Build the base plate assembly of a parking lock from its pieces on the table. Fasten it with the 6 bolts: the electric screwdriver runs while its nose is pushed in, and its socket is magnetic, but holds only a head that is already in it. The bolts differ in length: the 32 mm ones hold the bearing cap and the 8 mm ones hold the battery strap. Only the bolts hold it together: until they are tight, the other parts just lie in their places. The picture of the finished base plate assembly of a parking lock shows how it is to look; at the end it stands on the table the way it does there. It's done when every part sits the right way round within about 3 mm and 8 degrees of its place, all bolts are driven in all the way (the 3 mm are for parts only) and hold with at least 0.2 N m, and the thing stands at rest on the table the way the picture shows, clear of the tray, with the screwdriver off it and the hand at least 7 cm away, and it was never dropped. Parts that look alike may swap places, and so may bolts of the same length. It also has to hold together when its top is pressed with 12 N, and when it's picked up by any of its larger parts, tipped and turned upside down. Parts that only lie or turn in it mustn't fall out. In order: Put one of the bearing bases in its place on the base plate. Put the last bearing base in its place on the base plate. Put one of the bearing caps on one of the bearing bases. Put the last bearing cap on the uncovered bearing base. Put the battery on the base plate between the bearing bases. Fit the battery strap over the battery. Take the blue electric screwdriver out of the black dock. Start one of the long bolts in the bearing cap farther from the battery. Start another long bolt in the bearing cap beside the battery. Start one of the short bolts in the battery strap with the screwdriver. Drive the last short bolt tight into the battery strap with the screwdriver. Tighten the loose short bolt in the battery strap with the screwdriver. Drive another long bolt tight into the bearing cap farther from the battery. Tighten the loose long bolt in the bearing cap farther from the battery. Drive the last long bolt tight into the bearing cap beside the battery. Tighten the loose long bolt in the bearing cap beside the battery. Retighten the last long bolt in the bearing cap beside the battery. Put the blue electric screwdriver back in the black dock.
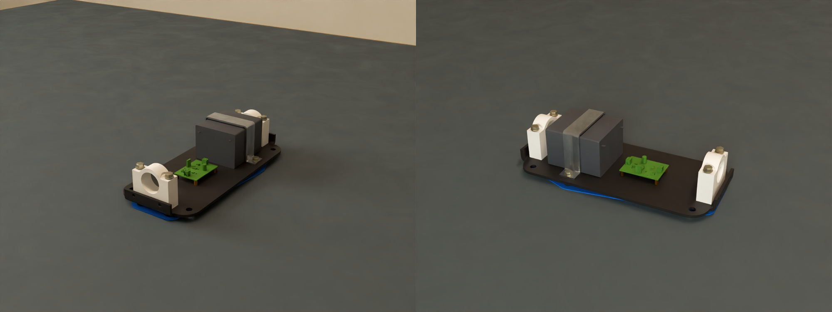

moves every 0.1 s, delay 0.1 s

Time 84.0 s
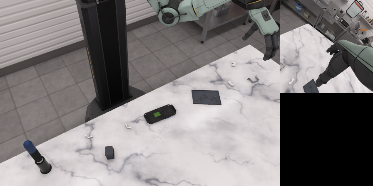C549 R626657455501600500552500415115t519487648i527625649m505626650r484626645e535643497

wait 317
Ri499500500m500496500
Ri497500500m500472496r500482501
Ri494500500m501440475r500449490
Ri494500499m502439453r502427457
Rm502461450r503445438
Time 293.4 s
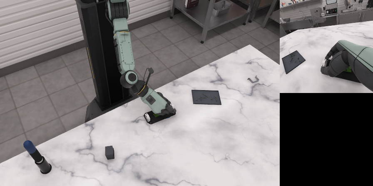C549 R539738435565572526539498408021t518528649i520584650m508553581r486550571e475649514

Rm500500503r500499506
Rm500500503r500500504
Rm500500503
Rr500500502
Rm500500502
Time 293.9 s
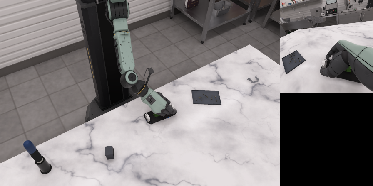C549 R539738435565572526539498408027t519524649i519589650m508552588r486549579e475649514

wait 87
R499498500
R497491498
R494482496501501500500
R487476490502506502500
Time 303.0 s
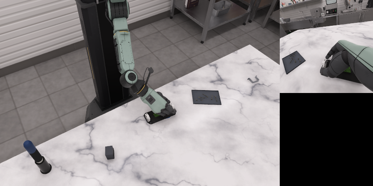C549 R539736434565572526539498408027t519524649i519589650m508552589r486548580e475649515

R480474484504512505500
R476476482505515506500
R475480482505515506500t500499500
R476484482505516507500
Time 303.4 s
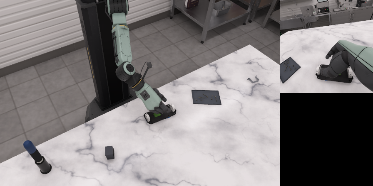C549 R531725428564574520525504403027t519524649i519589650m508552589r486549580e474649523

R478488482505516507500
R480489483504516507500
R481490484504516507500
R482491484505516507500
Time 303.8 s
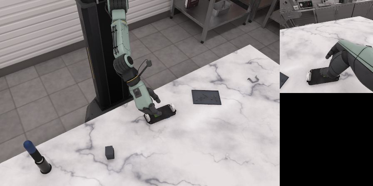C549 R520719420560579510500513401027t519524649i519589650m508552589r486549580e474648526

R482492484505516507500
R482493485505516507500
R482493486505516507500
R483493485505516508500
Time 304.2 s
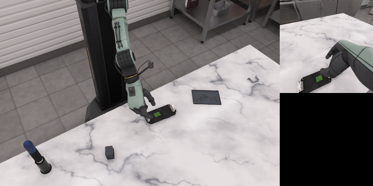C549 R512716414554584503475520405027t519524649i519589650m508552589r486549580e473648525

R483493485505516508500
R484492485504516507500
R484493485505516507500
R483493485505515507500
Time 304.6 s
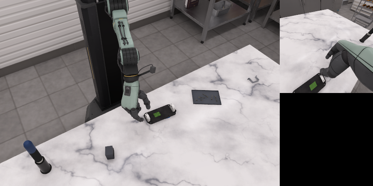C549 R504712407545589497450522416027t519524649i519589650m508552589r486549580e474649521

R482493485505515507500
R482493485505516508500
R483493484505516508500
R483492483505516507500
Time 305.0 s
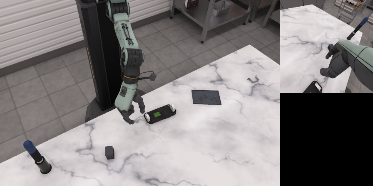C549 R496709401535594494430522432027t519524649i519589650m508552589r486549580e476649512

R482492483506516507500
R481493482506516507500
R480493481505516507500
R479492480505516507500
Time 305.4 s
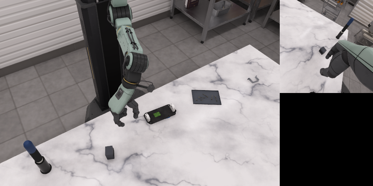C549 R487706393524597494413519454027t519524649i519589650m508552589r486549580e479648498

R478491480506515507500
R475490478506515507500
R472490476505515507500
R475492477504512506500
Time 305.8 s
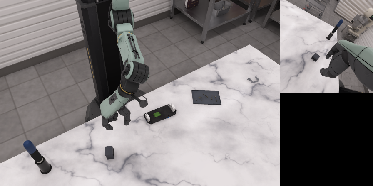C549 R476702385514599497403512477027t519524649i519589650m508552589r486549580e481644482

R480494481503509504500
R486498487
R492502493500501501500
R497502497
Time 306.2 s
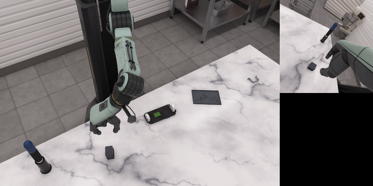C549 R467700376508600500401508491027t519524649i519589650m508552589r486549580e481638468

R499501500
R500500500
hold
hold
hold
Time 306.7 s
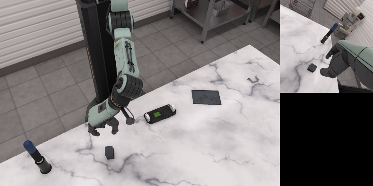C549 R466701376507600500401507491027t519524649i519589650m508552589r486549580e481638468

hold
R500504500e500504500
R500512500e500512500
R500519500e500520500
R500524500e500526500
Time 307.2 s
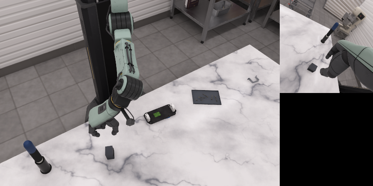C549 R466703376507600500401507491027t519524649i519589650m508552589r486549580e481640468

R500528500e500530500
R500530500e500533500
R500529500e500535500
R500526500e500536500
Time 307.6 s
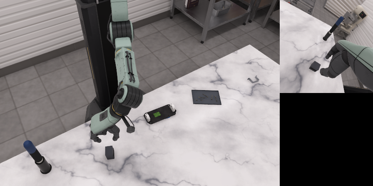C549 R466715376507600500401507491027t519524649i519589650m508552589r486549580e481650468

R500521500e500533500
R500514500e500527499
R500506499e500518499
hold
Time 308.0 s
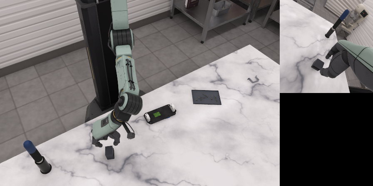C549 R466725376507600500401507491027t519524649i519589650m508552589r486549580e481660468

R500500500
hold
hold
hold
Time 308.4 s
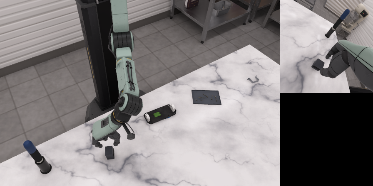C549 R466725376507600500401507491027t519524649i519589650m508552589r486549580e481662468

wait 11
R500501499
R501507495
R502513492
R502518493500501501500
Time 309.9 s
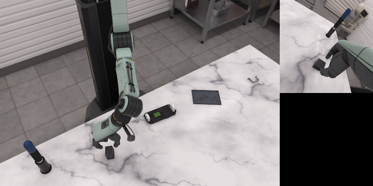C549 R466727374507600500401507491027t519524649i519589650m508552589r486549580e481662467

R502520496
R502517499500500500500
R502512500
R501509500
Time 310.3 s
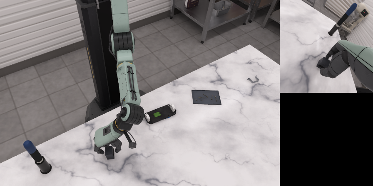C549 R467735373506600500401506492027t519524649i519589650m508552589r486549580e482660463

R500507500
R500504500
hold
hold
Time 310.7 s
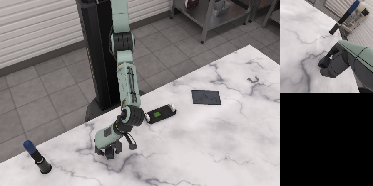C549 R467738373507600500401507492027t519524649i519589650m508552589r486549580e482659462

Rt500503500i500499500
Rt500506500i500495500
Rt500509500i501492500
Rt500511500i501489500
Rt500506500
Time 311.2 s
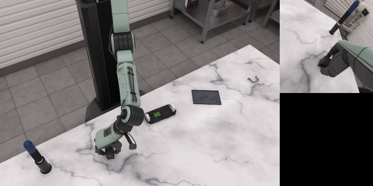C549 R467738373507600500401507492020t519529649i520584650m508552589r486549580e482659462

Rt501506499i501494499m500500499r500500499
Rt502516495i503485495m500500497r500500496
Rt503526491i504476491m500500496
Rm500500496r500500496
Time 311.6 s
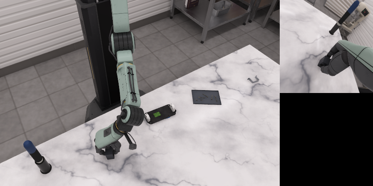C549 R467738373507600500401507492014t520533649i521580650m508552588r486549578e482659462

Rt503527491i504474492m500500496r500500497
Rm500500496r500500497
Rm500500496r500501497
Rm500500496r500501497
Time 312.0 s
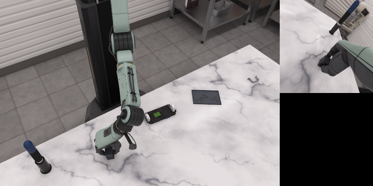C549 R467738373507600500401507492013t520534648i521580650m508552583r487549574e482659462

Rm500500496r500501497
Rr500501497
Rm500501498r500501497
Rm500501498r500501498
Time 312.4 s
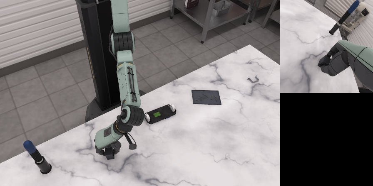C549 R467738373507600500401507492013t520534648i521580650m508552578r486550570e482659462

R500498500m500502498r500501499
R501493501500499500500r500501499
R502488503500496500500
R503486503500490500500
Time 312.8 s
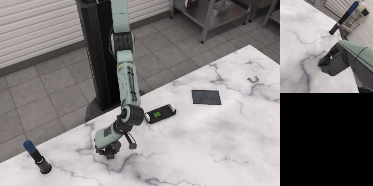C549 R467736373507600500401507491014t520534648i521580650m508554575r486551568e482660463

R503486503500485500500
R503488504500483500500i503474491
R503490504500483500500
R505492503500483500500
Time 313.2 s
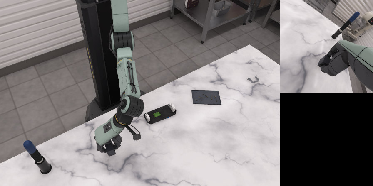C549 R468730375506600502404506472014t520534648i521580650m508555575r486552567e481664471

R506493504500483500500
R506494505499482500500
R505495504499482500500
R506496504500483499500
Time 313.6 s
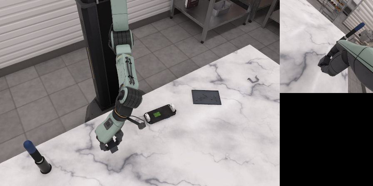C549 R471727376505600503415506447014t520534648i520580650m508555575r486552567e480667479

R506496504500483499500
R506497505500483500500
R505498506500483500500
R505498506500482500500
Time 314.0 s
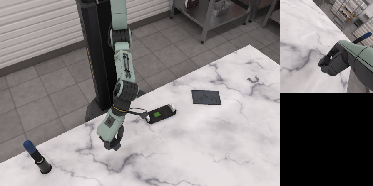C549 R473725378504600504432506427014t520534648i520580650m508555575r486552567e478670486

R506498505500482500500
R507499505500483499500
R506500504500483499500
R506499504499483500500
